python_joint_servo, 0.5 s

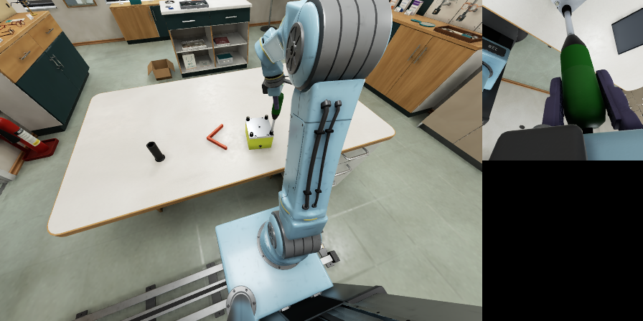R joints 8 17 -4 100 -38 84 -83, 478 -130 1023, -16 -22 -96, 80 -61 0, 36. Torso joints 431. Base. Camera 8 163 1408, 55 -17 -81, -30 -95 0
arm.servo_j([0.140, 0.289, -0.067, 1.750, -0.668, 1.460, -1.450])
arm.gripper.move(0.036)
torso.move(0.431)
base.move(0.000, 0.000, 0.000)

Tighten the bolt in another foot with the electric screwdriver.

arm.servo_j([0.143, 0.296, -0.066, 1.756, -0.660, 1.448, -1.447])
arm.gripper.move(0.000)
